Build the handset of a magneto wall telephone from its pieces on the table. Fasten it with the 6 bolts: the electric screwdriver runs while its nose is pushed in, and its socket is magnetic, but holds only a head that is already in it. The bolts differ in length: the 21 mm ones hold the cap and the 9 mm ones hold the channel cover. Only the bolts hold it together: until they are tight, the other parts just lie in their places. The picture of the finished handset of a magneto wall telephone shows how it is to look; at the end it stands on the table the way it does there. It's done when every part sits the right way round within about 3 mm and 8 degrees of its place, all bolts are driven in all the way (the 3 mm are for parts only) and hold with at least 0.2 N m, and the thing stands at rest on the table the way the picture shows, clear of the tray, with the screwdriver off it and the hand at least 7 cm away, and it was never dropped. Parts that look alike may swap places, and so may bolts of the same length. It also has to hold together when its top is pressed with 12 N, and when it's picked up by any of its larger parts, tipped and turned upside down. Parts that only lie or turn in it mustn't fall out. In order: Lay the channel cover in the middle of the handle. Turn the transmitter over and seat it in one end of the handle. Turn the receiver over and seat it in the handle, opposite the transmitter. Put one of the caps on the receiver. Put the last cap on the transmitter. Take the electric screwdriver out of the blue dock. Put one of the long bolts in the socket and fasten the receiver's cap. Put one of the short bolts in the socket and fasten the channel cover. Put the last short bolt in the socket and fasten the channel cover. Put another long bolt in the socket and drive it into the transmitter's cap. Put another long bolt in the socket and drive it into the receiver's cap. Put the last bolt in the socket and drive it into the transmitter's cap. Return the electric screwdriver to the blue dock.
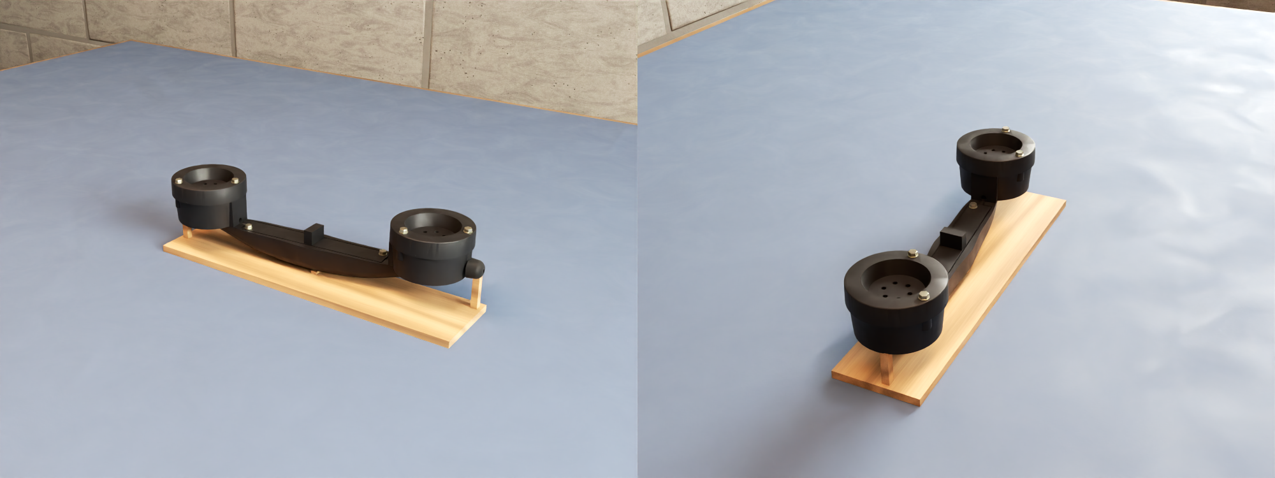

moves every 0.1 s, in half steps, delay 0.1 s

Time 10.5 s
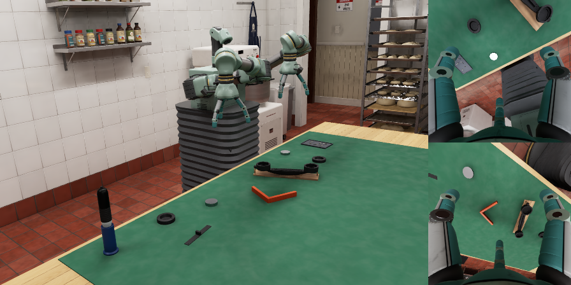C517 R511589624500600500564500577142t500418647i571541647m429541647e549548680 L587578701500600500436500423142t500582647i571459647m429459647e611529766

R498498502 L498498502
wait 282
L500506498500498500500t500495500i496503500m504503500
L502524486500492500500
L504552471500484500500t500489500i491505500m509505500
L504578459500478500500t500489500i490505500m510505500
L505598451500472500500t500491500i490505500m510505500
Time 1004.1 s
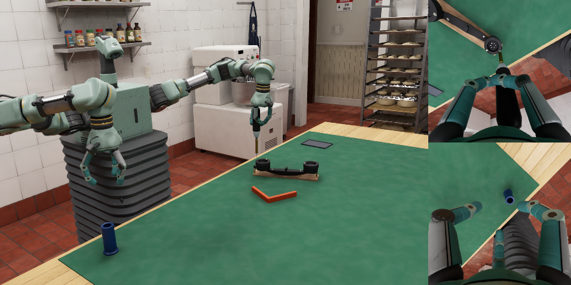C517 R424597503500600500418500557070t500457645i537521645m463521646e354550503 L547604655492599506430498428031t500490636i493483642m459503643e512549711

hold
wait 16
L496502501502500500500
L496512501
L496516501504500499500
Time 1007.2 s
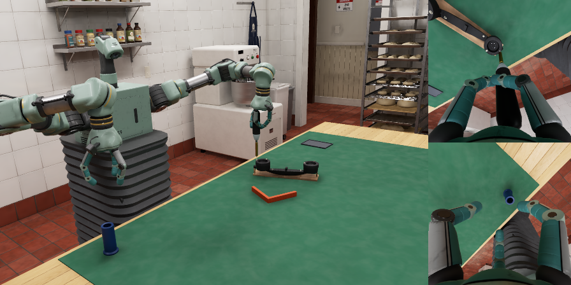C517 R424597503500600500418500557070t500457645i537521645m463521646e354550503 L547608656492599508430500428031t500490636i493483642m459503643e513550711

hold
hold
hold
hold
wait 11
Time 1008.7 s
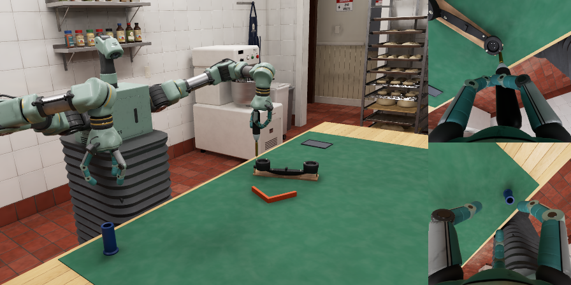C517 R424597503500600500418500557070t500457645i537521645m463521646e354550503 L547608656492599508430500428031t500490636i493483642m459503643e513550711

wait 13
L496496501
hold
L498498500
L498498500
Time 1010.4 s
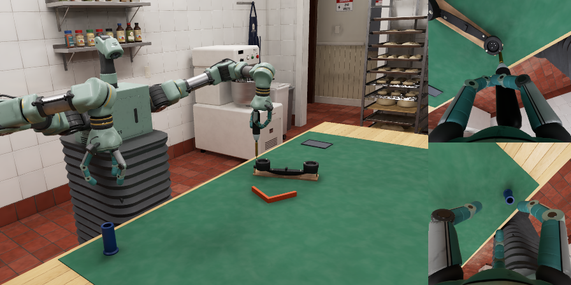C517 R424597503500600500418500557070t500457645i537521645m463521646e354550503 L547608656492599508430500428031t500490636i493483642m459503643e513550711

L498500500
L496498499
L496500499
L496500499
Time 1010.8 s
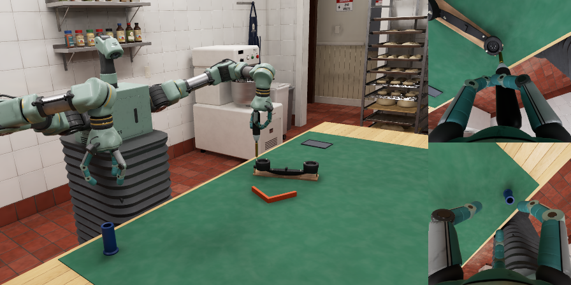C517 R424597503500600500418500557070t500457645i537521645m463521646e354550503 L547608655492599508430500428031t500490636i493483642m459503643e513550711

L498504500
L498506500
L498508500
L496506501
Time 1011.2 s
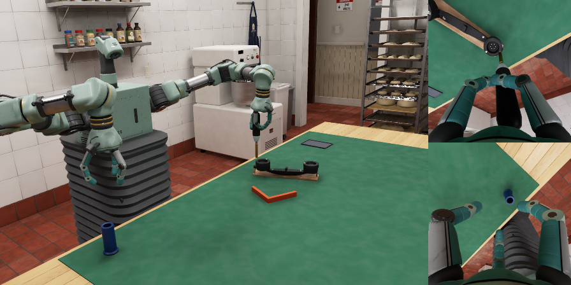C517 R424597503500600500418500557070t500457645i537521645m463521646e354550503 L547610655492599508430500428031t500490636i493483642m459503643e513551710

L496506499
L496504501
L498504500
L498494500
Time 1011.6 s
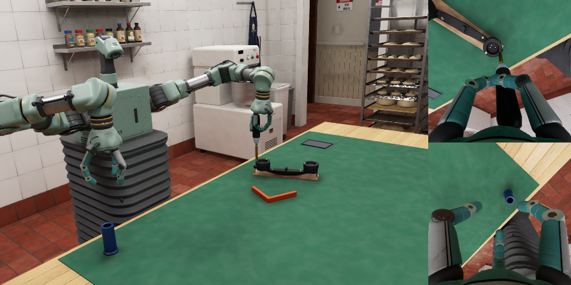C517 R424597503500600500418500557070t500457645i537521645m463521646e354550503 L547611655492599508430500428031t500490636i493482642m459503643e513552710

L498494500
hold
hold
hold
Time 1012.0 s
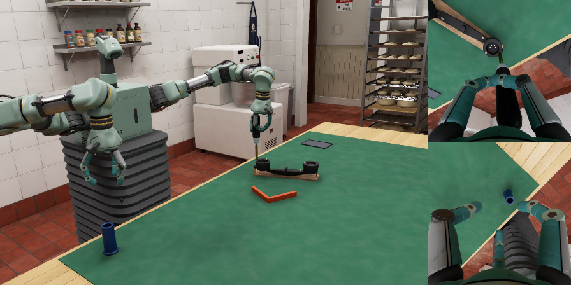C517 R424597503500600500418500557070t500457645i537521645m463521646e354550503 L547611655492599508430500428031t500490636i493483642m459503643e513552710

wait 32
L496496501
L496500501
L496506501
L498510500
L498512500
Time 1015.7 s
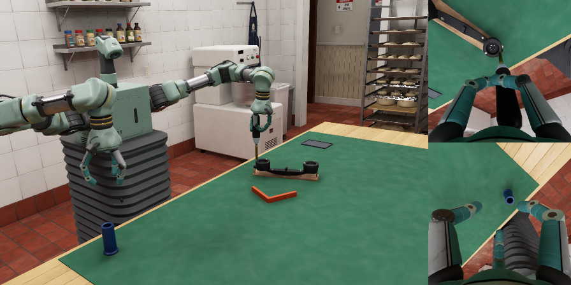C517 R423597503500600500418500557070t500457645i537521645m463521646e354550503 L547612655492599508430500428031t500490636i493482642m459503643e513552710

L498508502
hold
hold
L498506502
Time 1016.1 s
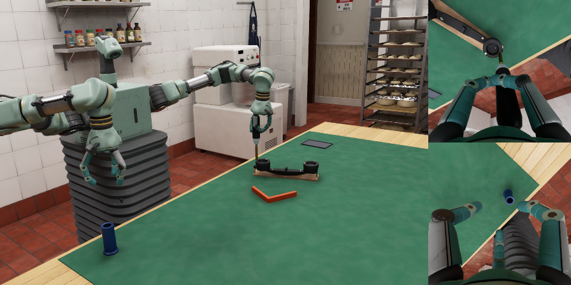C517 R423597503500600500418500557070t500457645i537521645m463521646e354550503 L547612655492599508430500428031t500490636i493482642m459503643e513552710

hold
L498508502
hold
hold
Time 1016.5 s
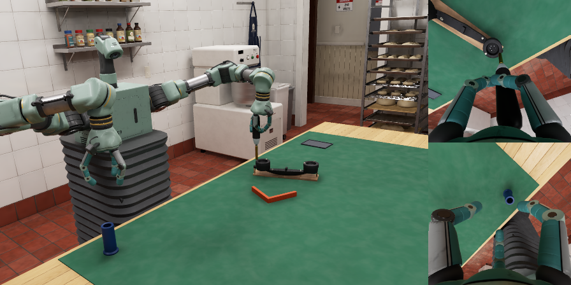C517 R423597503500600500418500557070t500457645i537521645m463521646e354550503 L547612655492599508430500428031t500490636i493482642m459503643e514552710

hold
hold
L498508502
hold
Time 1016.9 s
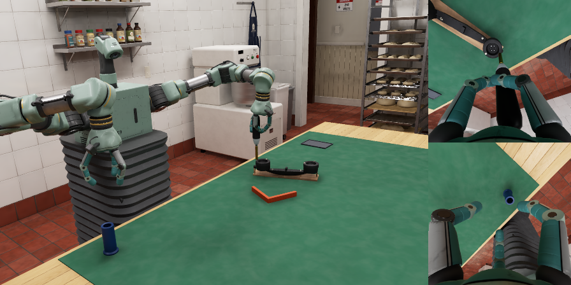C517 R423597503500600500418500557070t500457645i537521645m463521646e354550503 L547613655492599508430500428031t500490636i493482642m459503643e514552710

hold
hold
hold
hold
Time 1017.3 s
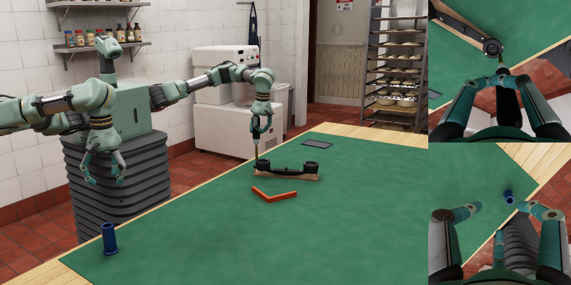C517 R423597503500600500418500557070t500457645i537521645m463521646e354550503 L547613655492599508430500428031t500490636i493482642m459503643e514552710

L497508505
hold
hold
hold
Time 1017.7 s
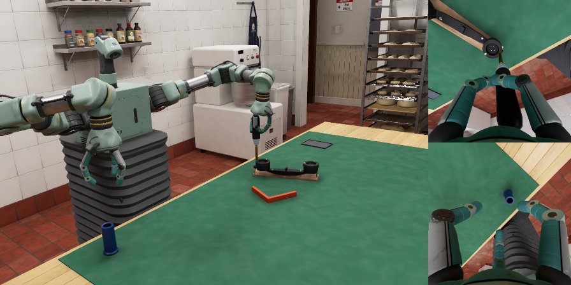C517 R423597503500600500418500557070t500457645i537521645m463521646e354550503 L547613655492599508430500428031t500490636i493482642m459503643e514552710

hold
hold
L498508502
hold
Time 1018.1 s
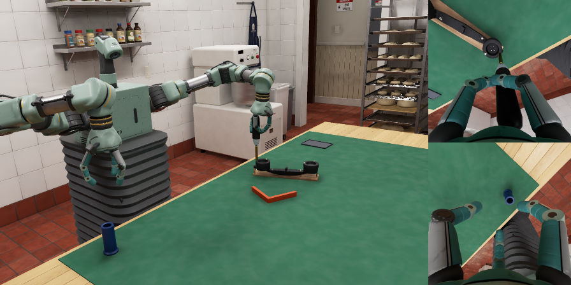C517 R423597503500600500418500557070t500457645i537521645m463521646e354550503 L547613655492599508430500428031t500490636i493482642m459503643e514552710

hold
hold
hold
hold
